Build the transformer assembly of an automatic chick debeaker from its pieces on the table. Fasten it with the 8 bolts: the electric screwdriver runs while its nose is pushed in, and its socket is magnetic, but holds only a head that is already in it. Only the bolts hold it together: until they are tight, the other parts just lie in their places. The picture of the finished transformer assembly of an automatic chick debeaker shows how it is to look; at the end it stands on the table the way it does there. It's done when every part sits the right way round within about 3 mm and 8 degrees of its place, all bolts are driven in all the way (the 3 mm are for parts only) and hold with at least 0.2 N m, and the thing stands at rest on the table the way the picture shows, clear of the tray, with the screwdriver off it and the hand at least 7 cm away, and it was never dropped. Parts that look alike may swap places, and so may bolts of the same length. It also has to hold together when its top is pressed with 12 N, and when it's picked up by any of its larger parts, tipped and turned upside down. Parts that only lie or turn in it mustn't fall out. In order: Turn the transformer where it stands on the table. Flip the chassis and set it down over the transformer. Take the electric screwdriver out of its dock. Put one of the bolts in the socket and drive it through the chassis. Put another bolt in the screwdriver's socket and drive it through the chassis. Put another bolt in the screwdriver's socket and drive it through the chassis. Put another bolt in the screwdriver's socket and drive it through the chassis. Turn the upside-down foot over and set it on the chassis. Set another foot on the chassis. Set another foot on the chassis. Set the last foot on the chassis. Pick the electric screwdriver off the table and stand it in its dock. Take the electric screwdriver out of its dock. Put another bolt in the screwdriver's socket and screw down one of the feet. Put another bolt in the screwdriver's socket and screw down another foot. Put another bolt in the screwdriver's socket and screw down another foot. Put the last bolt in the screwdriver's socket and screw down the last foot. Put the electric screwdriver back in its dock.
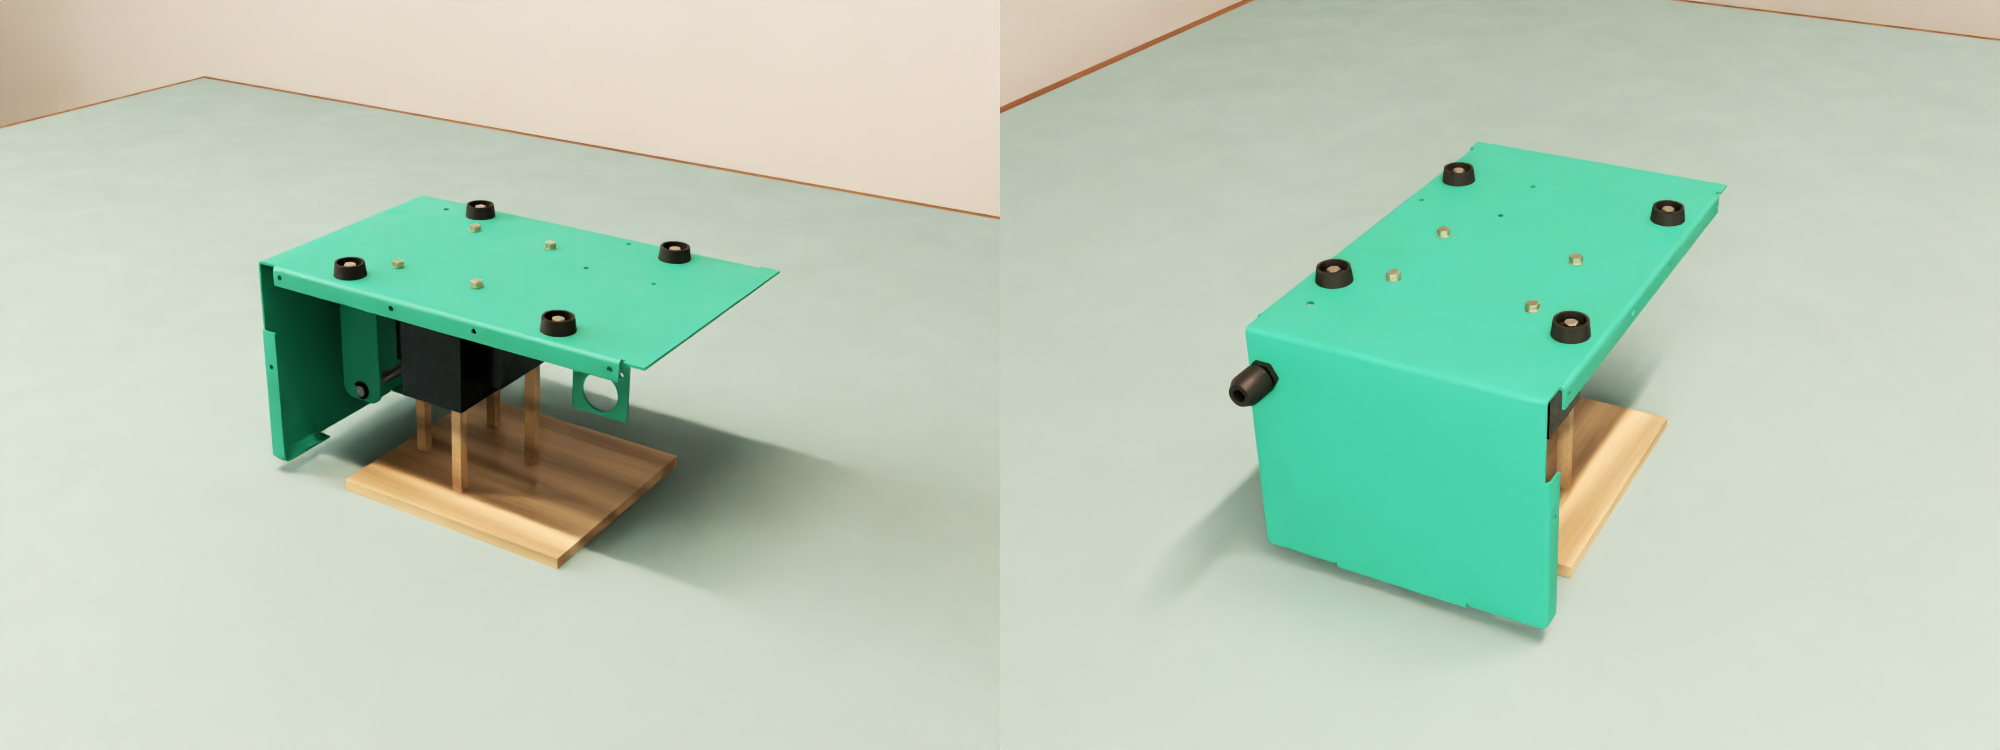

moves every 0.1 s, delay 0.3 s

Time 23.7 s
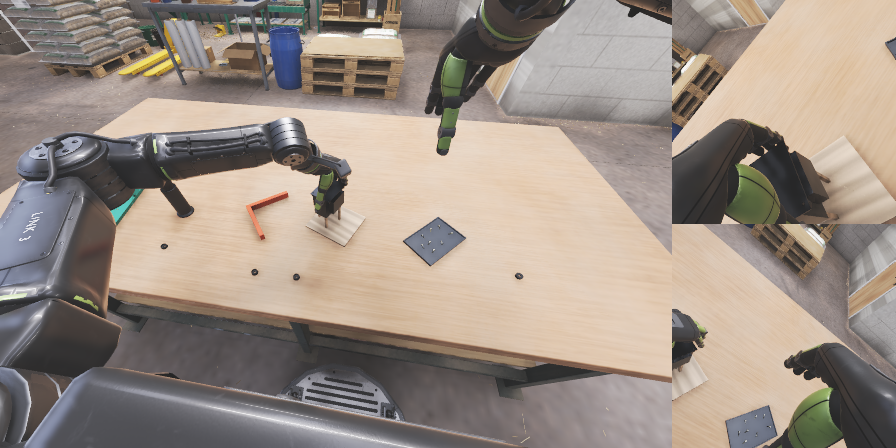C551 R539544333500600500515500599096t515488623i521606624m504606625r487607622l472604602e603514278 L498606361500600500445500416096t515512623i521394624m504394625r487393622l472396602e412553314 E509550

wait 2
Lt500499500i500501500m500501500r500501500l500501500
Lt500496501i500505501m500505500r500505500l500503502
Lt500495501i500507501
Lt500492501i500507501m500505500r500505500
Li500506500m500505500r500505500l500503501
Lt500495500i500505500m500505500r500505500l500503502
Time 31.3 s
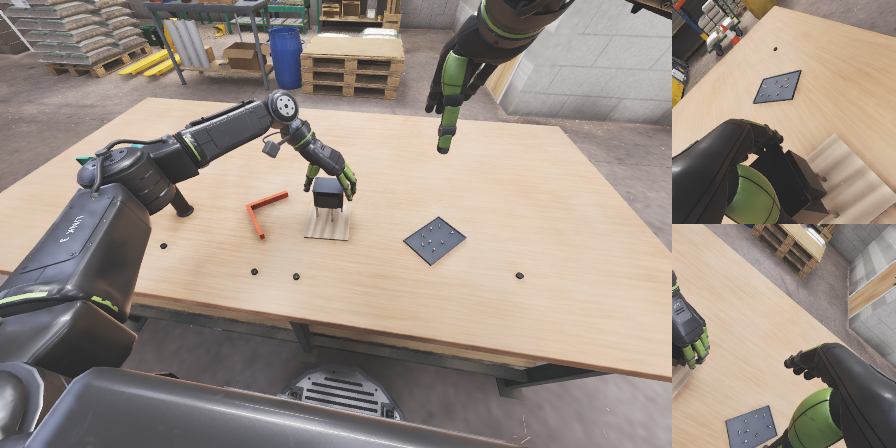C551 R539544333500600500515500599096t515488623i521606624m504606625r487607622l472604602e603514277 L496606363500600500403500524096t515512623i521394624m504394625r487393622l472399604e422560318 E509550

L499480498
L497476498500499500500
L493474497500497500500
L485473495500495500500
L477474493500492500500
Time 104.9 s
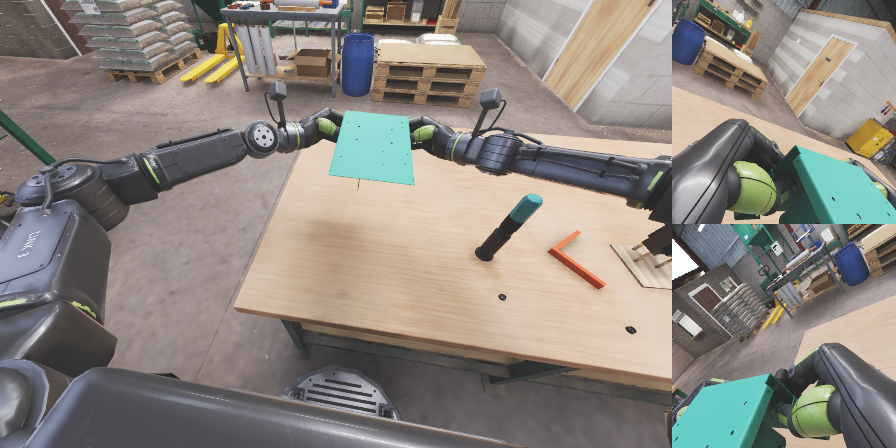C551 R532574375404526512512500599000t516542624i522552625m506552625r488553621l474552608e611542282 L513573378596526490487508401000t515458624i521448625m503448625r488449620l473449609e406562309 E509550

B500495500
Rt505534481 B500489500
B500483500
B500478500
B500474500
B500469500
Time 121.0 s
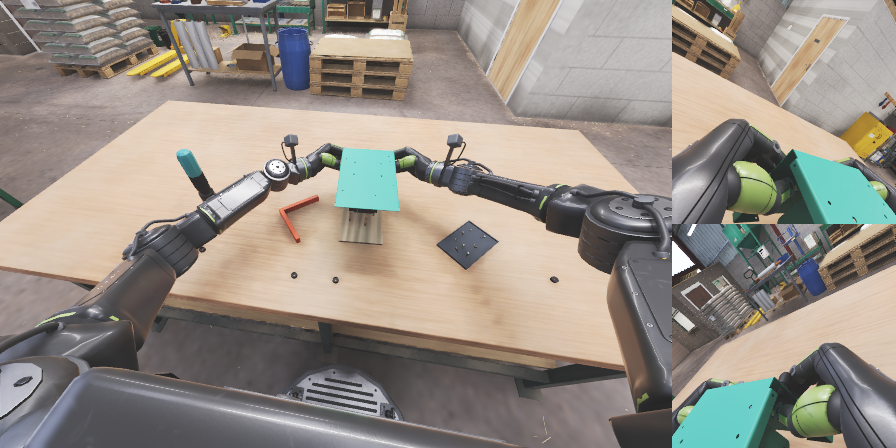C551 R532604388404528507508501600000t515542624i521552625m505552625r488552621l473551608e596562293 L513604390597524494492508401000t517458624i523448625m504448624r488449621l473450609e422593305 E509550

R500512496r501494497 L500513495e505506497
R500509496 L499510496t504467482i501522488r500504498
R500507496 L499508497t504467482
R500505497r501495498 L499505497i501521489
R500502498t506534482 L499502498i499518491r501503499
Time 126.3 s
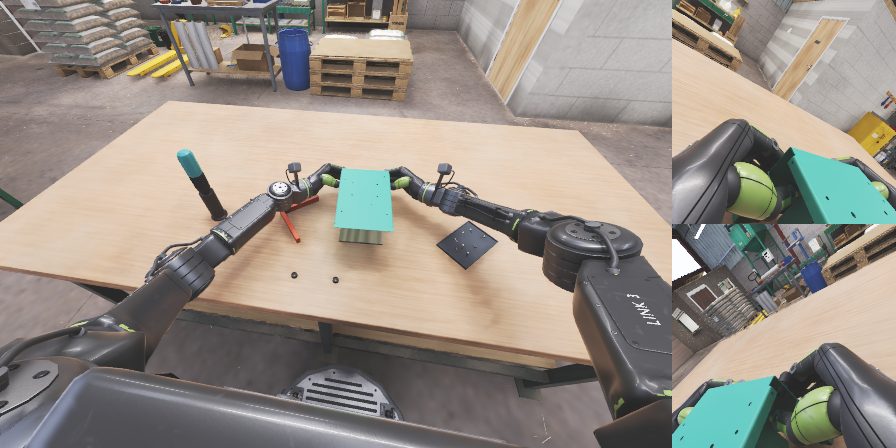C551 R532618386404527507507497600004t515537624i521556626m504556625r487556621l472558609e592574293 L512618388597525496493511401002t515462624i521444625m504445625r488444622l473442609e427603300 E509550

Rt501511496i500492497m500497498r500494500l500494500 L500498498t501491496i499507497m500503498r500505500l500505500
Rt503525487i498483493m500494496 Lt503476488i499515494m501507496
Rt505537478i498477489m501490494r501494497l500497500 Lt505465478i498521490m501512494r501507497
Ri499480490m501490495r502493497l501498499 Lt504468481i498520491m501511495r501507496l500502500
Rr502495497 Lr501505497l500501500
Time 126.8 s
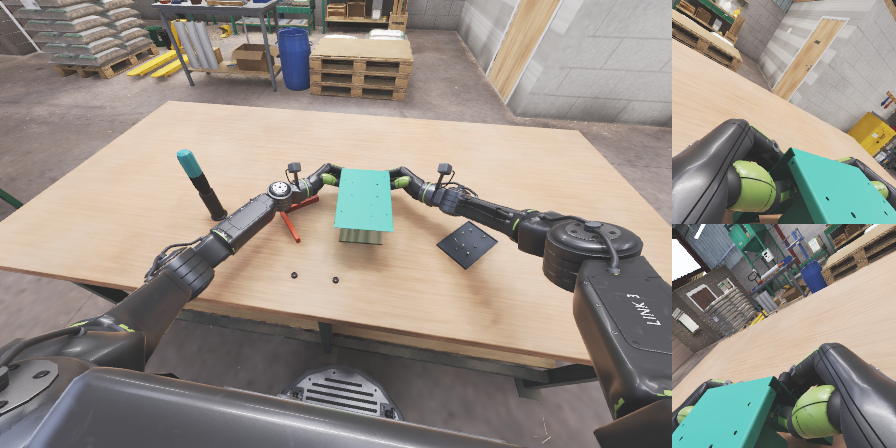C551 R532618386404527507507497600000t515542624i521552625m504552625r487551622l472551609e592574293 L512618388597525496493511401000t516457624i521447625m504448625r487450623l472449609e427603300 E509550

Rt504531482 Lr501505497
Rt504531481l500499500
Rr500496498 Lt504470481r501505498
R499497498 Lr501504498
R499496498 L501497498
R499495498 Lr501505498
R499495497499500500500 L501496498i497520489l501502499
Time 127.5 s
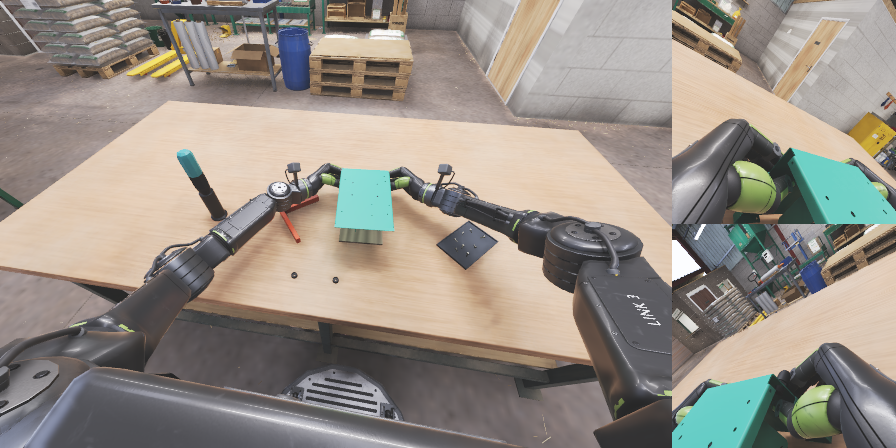C551 R532619386404527508507497600000t516546622i520549625m505551625r488549622l473549609e592574293 L512618388597525496493511401000t516453622i522449625m504450625r487452622l472450609e427603300 E509550

R499496497498500501500r501495498 L501497498499500501500
R499498498 L501498498498501501500t505470481
Rl501498499 Li498519490
L501499499
R499498499 L501499500500500500500
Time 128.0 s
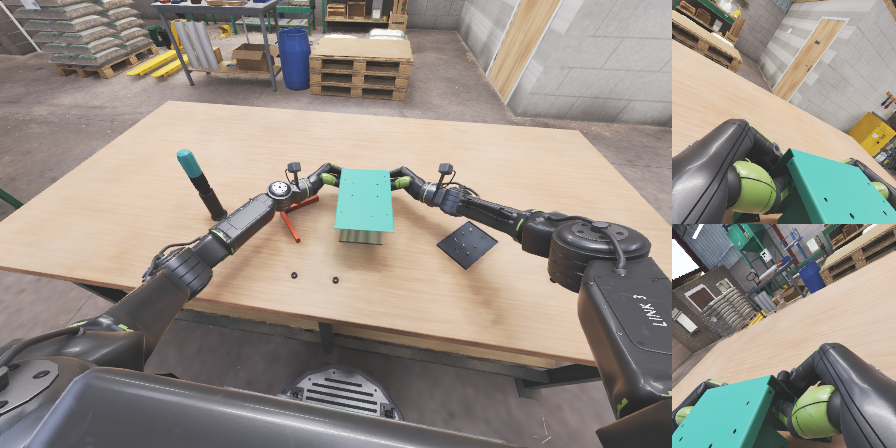C551 R532618386404528508508498600000t516546622i520549625m505551625r487550622l473549609e593573293 L512617387597525496493511401000t516453622i521449625m504450625r487452622l472451609e426602300 E509550

R499499499l501499500 L501500499
R499499498500500500500 L501500499501500500500m501510494
R499498498501500500500t505532481
R499498499 Ll501501500
Rm500490494
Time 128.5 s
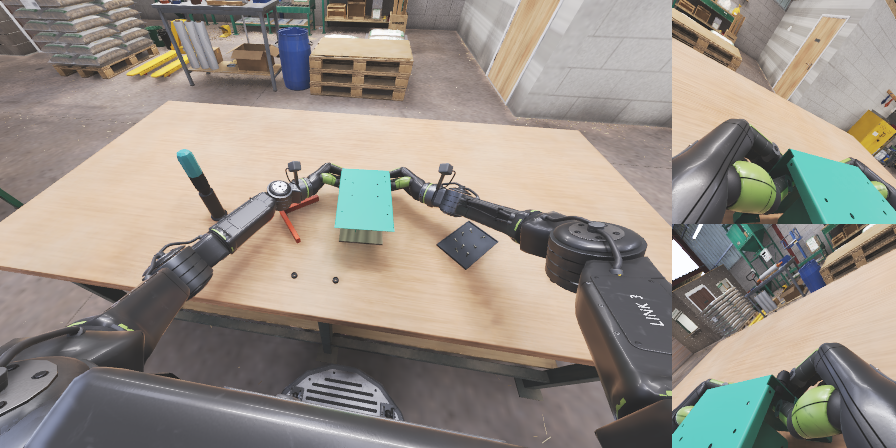C551 R532618386404527508507498600000t516546622i520549625m505551625r487549622l473549609e592574293 L512617388597525495493510401000t516453622i520450625m504450625r487452622l472451609e426602300 E509550

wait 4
Rt504532480 Ll500501500
hold
Rm499489494
R499497498 L501499499
R499497498 L501498499
R499496498 L501497499r501504498
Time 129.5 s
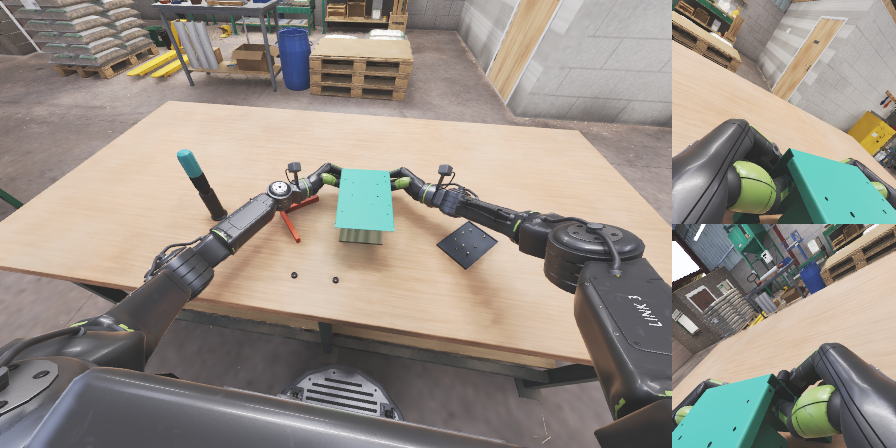C551 R532619386404527508508497600000t517546622i520549625m506551625r487549622l473549609e592574293 L512617388597525496493511401000t516453622i520450625m503450625r487452622l471451609e427602300 E509550

R499496498499500501500 L500496498t504469481
R499497497498500501500 L500497498498500501500m502510494
R499498497498500501500l500499499
R499499498 L501499499
Lt505470481
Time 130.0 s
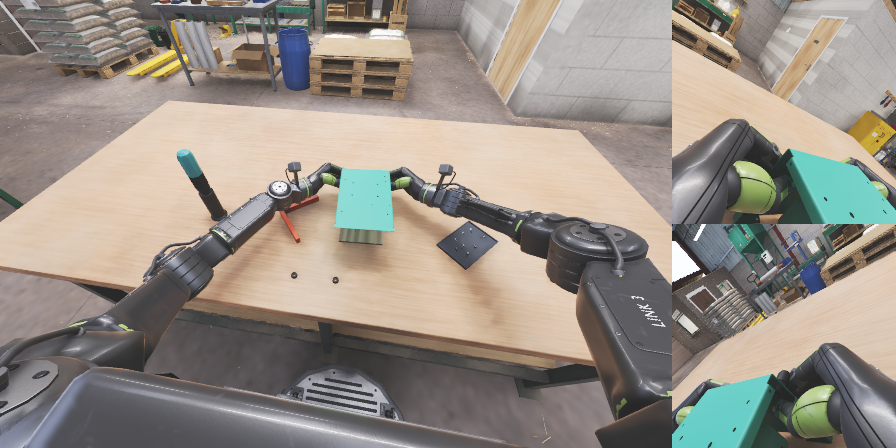C551 R532618386404527508508497600000t516546622i520549625m503551625r487549622l473549609e593574292 L512617387597525496492511401000t516453622i520450625m503450625r487452622l471451610e426602300 E509550

L501499499500501500500
R499498498500500500500m502489493 L500499499
R499498498501500500500
Rm503488493 L500499499501500500500r501503499
R499498499i499480489l499500500
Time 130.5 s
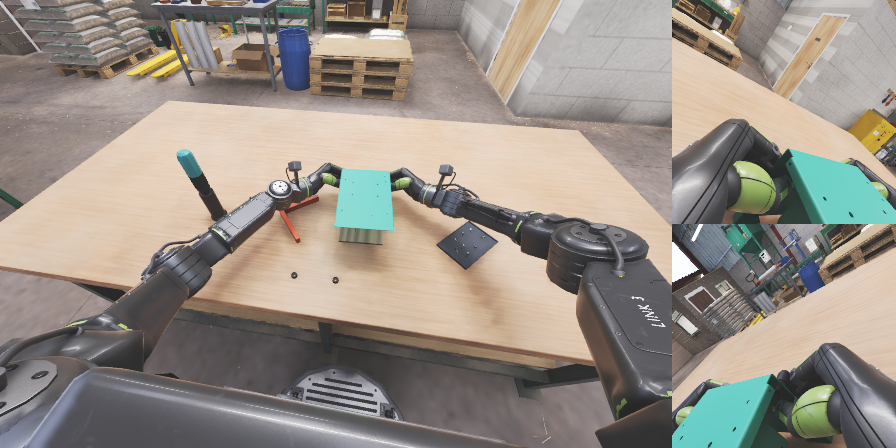C551 R532618386404526508508498600000t516546622i520549625m503551625r487549622l473549609e593574292 L512617387596526495492510401000t515453622i520449625m502450625r487452622l471451610e426602301 E509550

hold
Rm498489493
Ri499480490l501500500 L501499499l501501499
hold
hold
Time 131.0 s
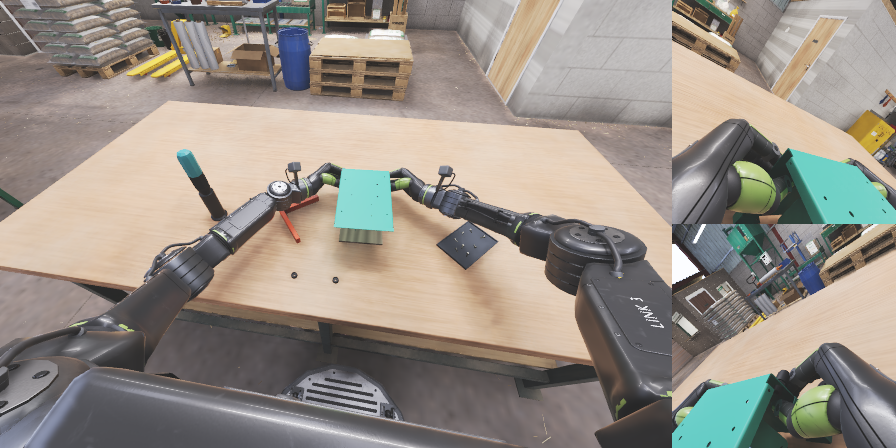C551 R532619386404526509508497600000t517546622i520549625m508551625r487549622l472549609e593575292 L512617388597526495492512401000t515453622i520449625m502450625r487452622l471451610e427602300 E509550

Rm496488493
hold
Rl501500500
R499497498t505532480 L501498499t506469481
L501497499499500501500m503511493
R499496498 L501496499
R499496498499499501500
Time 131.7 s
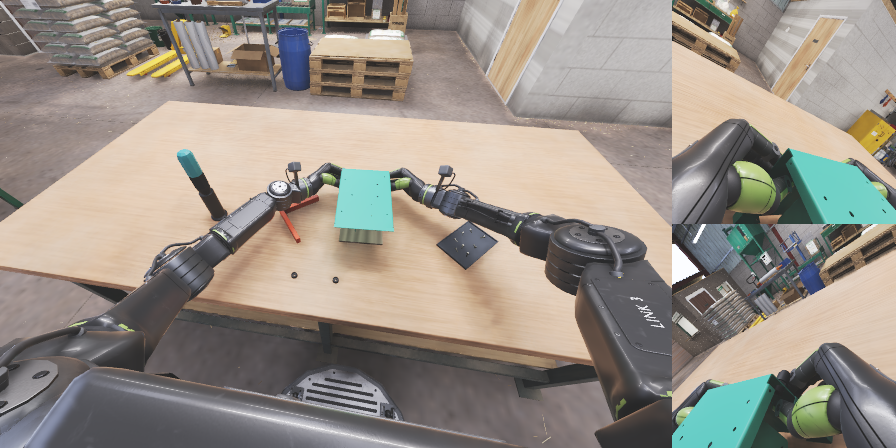C551 R532618386404526509508497600000t516546622i520549625m506551625r487549622l473550609e593575292 L512617388596526495492512401000t515453622i520449625m502450625r487452622l471451609e427602301 E509550

R499497498 L500497498498500500500
R499498498 L500498498498500501500
R499499498
L501499499500500500500
L501500499501500500500
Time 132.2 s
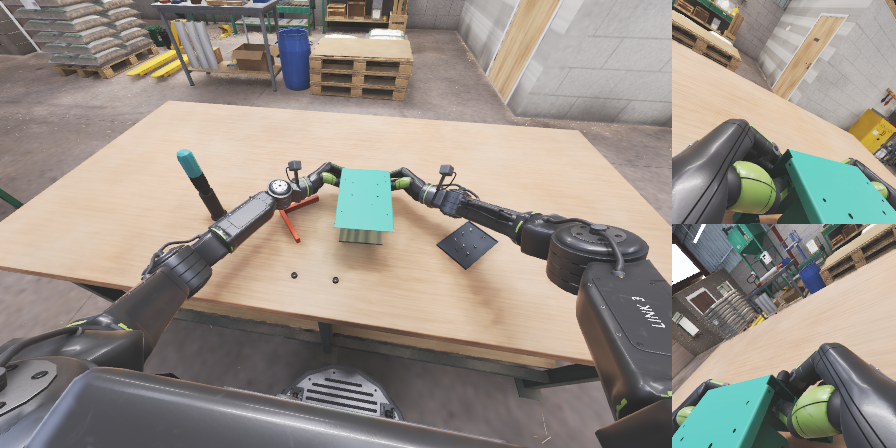C551 R532618386404526508508497600000t516546622i520549625m505551625r487550622l474550609e593574292 L512617387596526495492510401000t515453622i520449625m502450625r487452623l471451609e426601301 E509550

R499499498500500500500
R499499498501500500500t506532480l499500500 Lm503512493l501501500
L501499499500500500500
Ri499479489l500499499
Lr501502499
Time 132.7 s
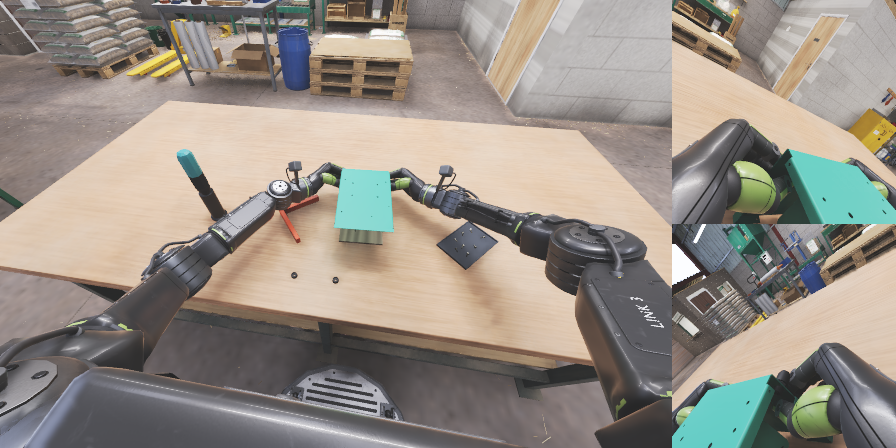C551 R532618386404525509508497600000t516546622i520549625m505551625r487550622l474550609e593575292 L512617387596527495492511401000t515453622i520449625m502450625r487452623l471451609e426602301 E509550

L501498498
hold
Lm497513492
Ll501501499
Rm500488493 Lr501503498
R499499499t505530482i499481490m500489493 L501499499t505472484i499517492m503510494r501503499
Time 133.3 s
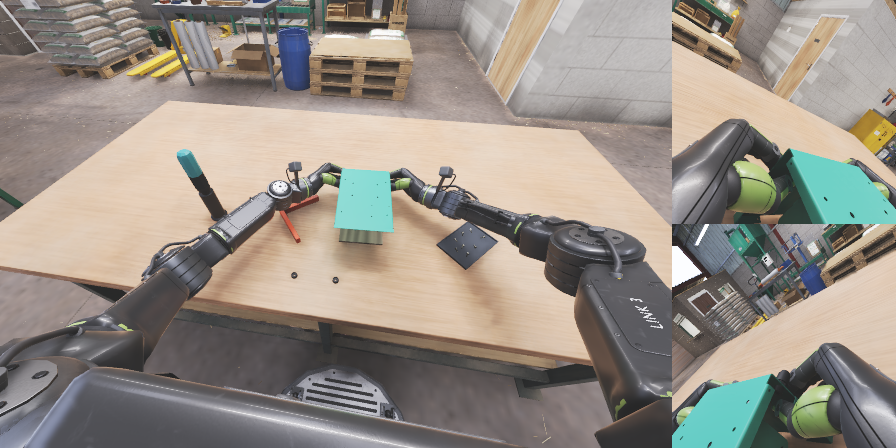C551 R532618386404525509508496600000t516546622i520549625m505551625r487549622l473549608e593575292 L512617388596527496493512401000t516453622i521450625m508449625r487452623l472451609e426602300 E509550

Rt502514493i500491496m501495497r500498499 Lt503486494i500508497m502505498r500501500l501500500
Rt500499500i500501500m502500500r500501500l500501500 Lt501500500i499500500m500499500r500499500l500499501
Rt499498500i500503500m499502500r500503500l500502500 Lt500502500i500497500m500497500r500497500l499497500
Rt499496500i500505500m500504500r500505500l499505500 Lt500504500i500495500m499496500r500495500l499495500
Ri500504500m500504500r500505500 Lm500496500
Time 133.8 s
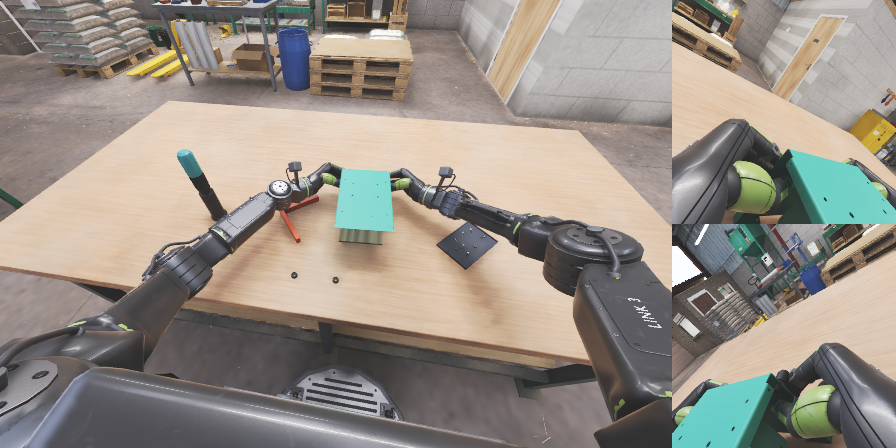C551 R532619386404525509508496600000t518545622i521549625m507551624r487549622l473549608e593576292 L512617388596527496492512401000t516454622i521449625m502449625r487452623l472451609e426602301 E509550

Lr500497500
Rt500501500i499502500l500502500 Lt500502501i500498500m500496500r500495500l500493500
Rt500501500 Lt500504501i500498500m501497500r500494499
Lt500505501m502498500
Lt500504501l502498500
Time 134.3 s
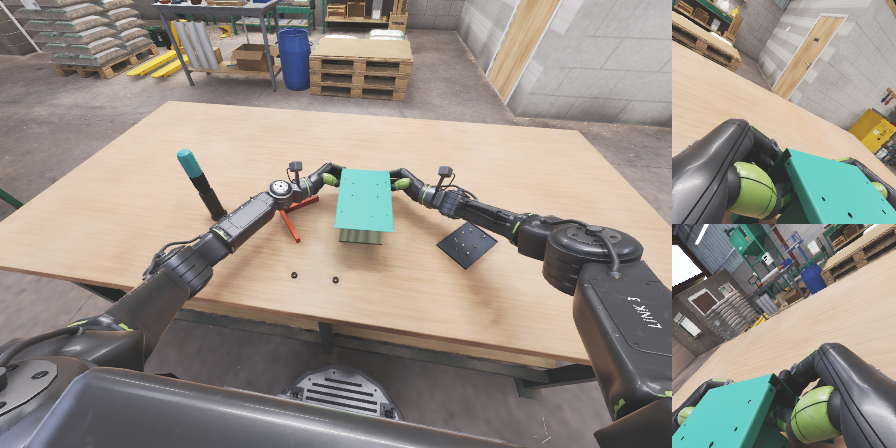C551 R532619386404525508508497600000t516541622i520555625m506556625r487555622l473554608e592575293 L513617388596527495492511401000t515458622i521444625m501444625r487446623l471446609e426602301 E509550

Lt500503501i500499500
Ri500499500 Lm501500500
hold
hold
Rt500501499
hold
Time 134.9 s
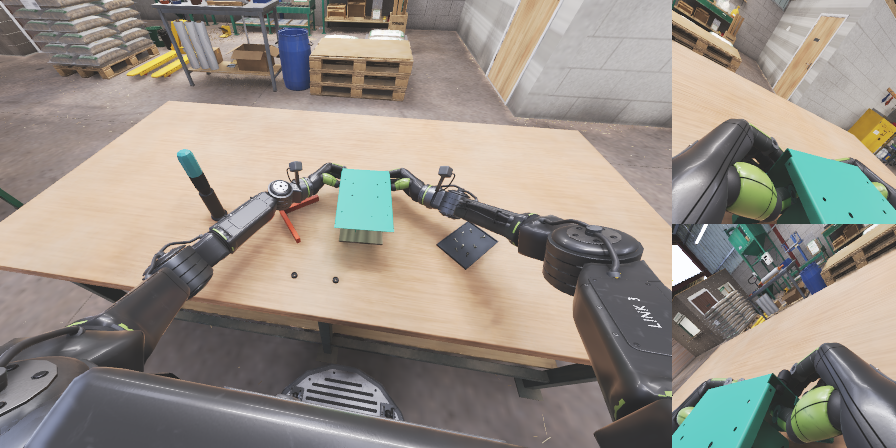C551 R532619386404525508508497600000t517541623i520555625m506556625r487555622l473555608e592575293 L513617388596527495492511401008t515464624i521442625m504442625r487441622l473439609e426602301 E509550

Rt500502499
hold
hold
hold
hold
hold
hold
Ri501500500
Rt501502500
hold
Rt501503499
Ri499500500
Rt500503499
Rt500503499
hold
hold
Rt500504499
hold
Rt500504498
hold
Rt500502499
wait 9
Rt501502499
hold
hold
L499499499
R502498499 L498499499
R504497498t499492500i500510500m500508500r500512500l498511501 L497498499t500509500i500491500m500492500r500492500l500492500
R506497498t498484501i501513500m499512500l499514501 L495497499t500511500i500489500m500489500r500490500l500489500
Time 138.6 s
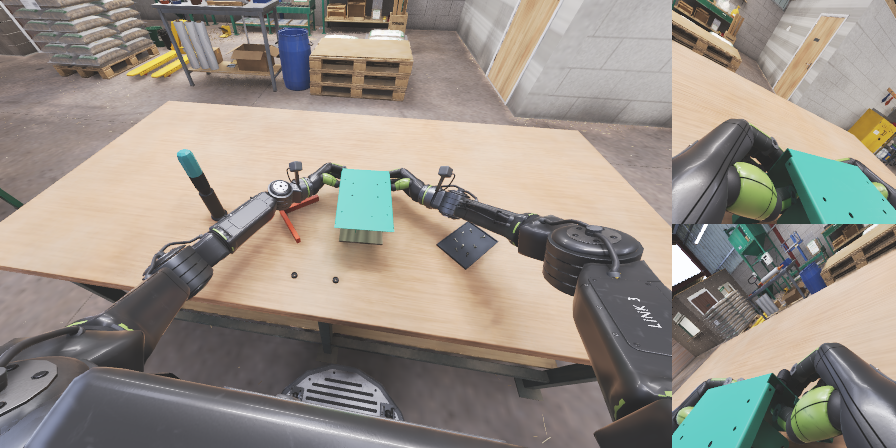C551 R532619386404525509508497600000t517543622i520555625m506556625r487555622l473555608e592575293 L513617388596527495492511401008t515465624i521442625m504442625r487441622l473439609e426602301 E509550

R507497498t498481502i501512500m499511500r501509499 L493497500r500491500l500491500
R507497498t499488502r500506500l501507500 L492497499t500508500
R509496498 L490496499l500498500
R514495497 L486496500l500499500e492496501
R520493497m499500500l500501500 L481493501t500500501
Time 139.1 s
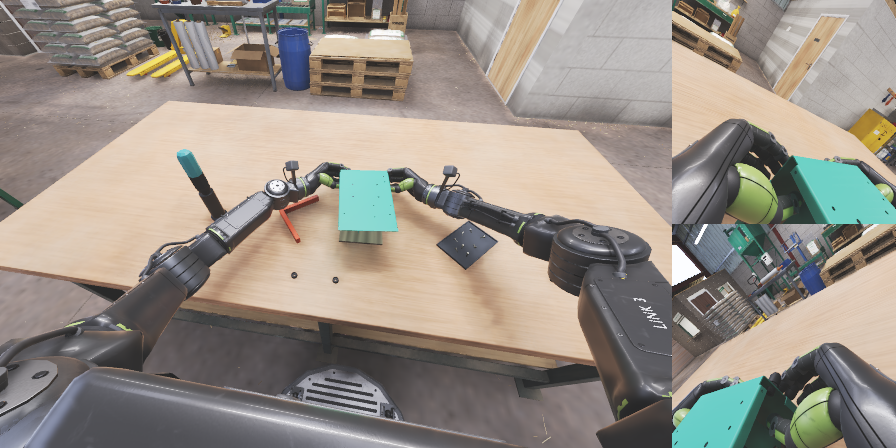C551 R535618386404525509508497600026t515527623i520568625m505568625r488566621l472569609e594575292 L510617388596527496492511401027t515473624i521431625m504431625r487431622l473429609e425602300 E509550

R523486497 L478487501t500499500
R526478496 L476480502
R526469494 L475471502
R526464491500501500500 L474465499
R526466482499503499500 L473463493499499501500
